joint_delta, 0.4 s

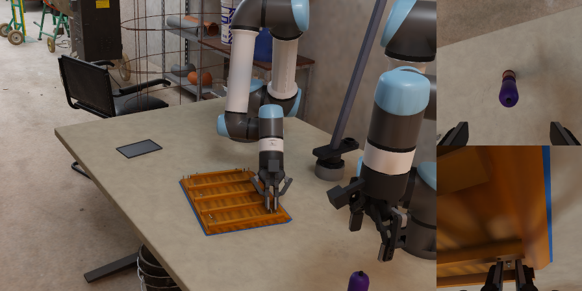R joints 45 28 134 198 82 -11, 331 81 797, 32 51 -80, -85 53 0, 13. L joints -33 0 98 98 90 -49, 542 577 1054, 0 0 -100, -27 -96 0, 84. Camera 1157 989 1547, -51 -75 -43, -83 55 4

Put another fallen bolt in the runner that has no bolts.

R500504500505500500491
